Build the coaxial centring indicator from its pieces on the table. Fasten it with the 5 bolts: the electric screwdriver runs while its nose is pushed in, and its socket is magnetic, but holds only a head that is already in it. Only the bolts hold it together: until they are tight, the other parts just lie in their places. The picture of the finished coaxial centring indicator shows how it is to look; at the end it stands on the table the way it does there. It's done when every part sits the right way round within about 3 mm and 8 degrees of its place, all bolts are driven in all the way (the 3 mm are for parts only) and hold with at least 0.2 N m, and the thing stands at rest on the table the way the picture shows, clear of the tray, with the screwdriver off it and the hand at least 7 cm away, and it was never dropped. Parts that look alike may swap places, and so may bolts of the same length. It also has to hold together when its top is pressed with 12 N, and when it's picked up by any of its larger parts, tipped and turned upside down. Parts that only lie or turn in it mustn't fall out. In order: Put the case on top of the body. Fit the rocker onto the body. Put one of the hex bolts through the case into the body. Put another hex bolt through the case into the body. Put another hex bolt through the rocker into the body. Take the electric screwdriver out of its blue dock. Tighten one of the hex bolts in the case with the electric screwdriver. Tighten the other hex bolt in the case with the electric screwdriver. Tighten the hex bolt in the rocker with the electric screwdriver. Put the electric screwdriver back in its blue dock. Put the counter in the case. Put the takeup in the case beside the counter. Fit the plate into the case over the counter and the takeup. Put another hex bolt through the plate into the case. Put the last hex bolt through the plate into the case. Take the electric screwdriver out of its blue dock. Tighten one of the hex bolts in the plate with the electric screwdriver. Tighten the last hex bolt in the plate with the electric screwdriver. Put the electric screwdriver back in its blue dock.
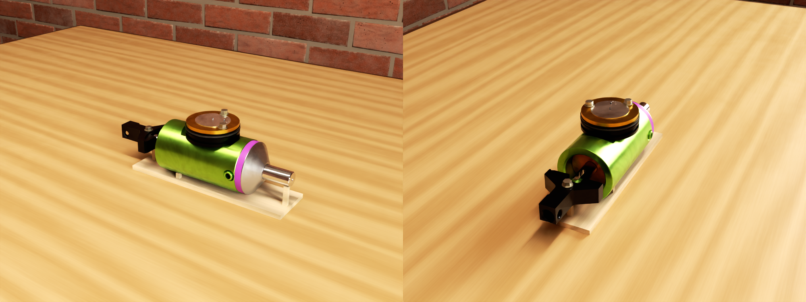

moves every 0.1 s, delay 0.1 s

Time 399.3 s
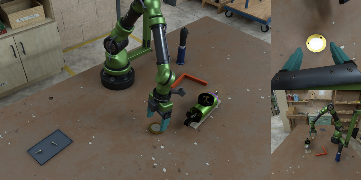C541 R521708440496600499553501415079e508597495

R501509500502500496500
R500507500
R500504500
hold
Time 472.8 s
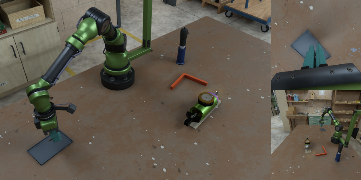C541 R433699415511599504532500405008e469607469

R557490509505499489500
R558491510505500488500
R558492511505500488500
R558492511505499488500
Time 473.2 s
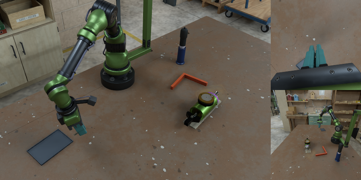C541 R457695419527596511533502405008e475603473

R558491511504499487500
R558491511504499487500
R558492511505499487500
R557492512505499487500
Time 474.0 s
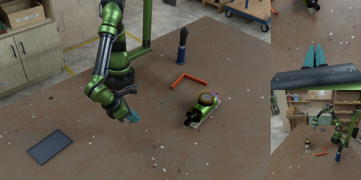C541 R506688429560577524535501406008e482599478

R553491520505499486500
R551491523505499486500
R550489525505500486500
R549489528505500486500
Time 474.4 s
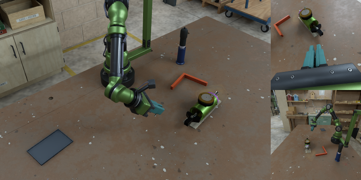C541 R529684438574561530537501407008e486598480

R548491530505499486500
R547493532504499486500
R546493534504500487500
R545494537505500487500
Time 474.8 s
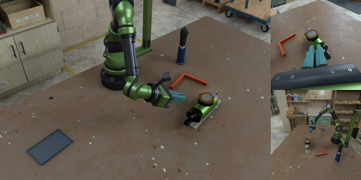C541 R550680451584543534538499407008e490598482

R543498538505500486500
R538505535504500487500
R531511531503500489500
R521514523503500492500
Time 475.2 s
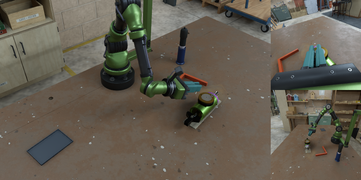C541 R567680466590524536538498407008e495601479

R511514512
R504511504
R501507500
R500504499
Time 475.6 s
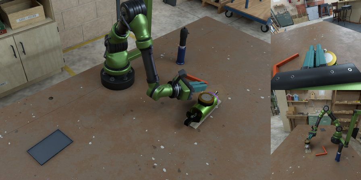C541 R571686470591518536537498407008e498605475

R500502499
R499501499
R500501499500500499500
hold
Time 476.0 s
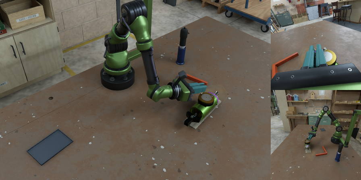C541 R571686470591519536537498407008e498605474

R500500500
hold
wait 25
R500501500499500501500
R500501499
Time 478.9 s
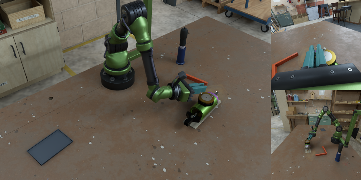C541 R571687470591518536537497407008e498605474

hold
hold
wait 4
R499501500501500499500
R499502500
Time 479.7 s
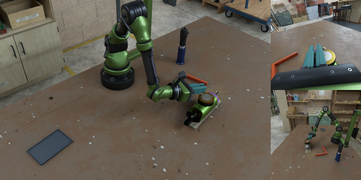C541 R571687470591519536537497407008e498606474

R500503500501500499500
R500502500
hold
hold
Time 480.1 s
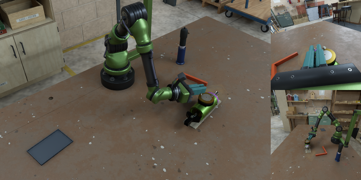C541 R571688470592517536537498407008e498607473

hold
hold
hold
R500501500
R500503500
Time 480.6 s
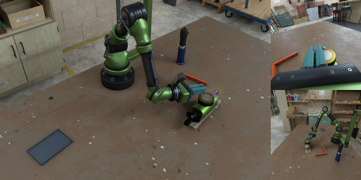C541 R571688470592517536537498407008e498607473

R500504500
R500504500
R500503500
R500502499
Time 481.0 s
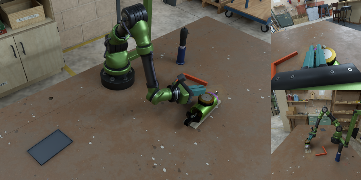C541 R571689470592517536537498407008e499608471

R500502499500500500514
R500501500500500500504
hold
hold
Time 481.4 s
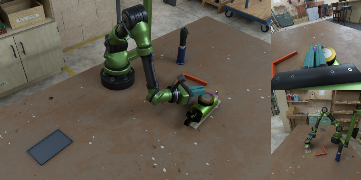C541 R571690470592517536537498407017e499608471

hold
hold
hold
hold
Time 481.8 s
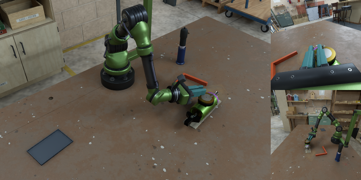C541 R571690470592517536537498407012e499608471

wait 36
R500499500
R499492500
R500483501499500500540
R502476509494499502540
R505473520488497505540
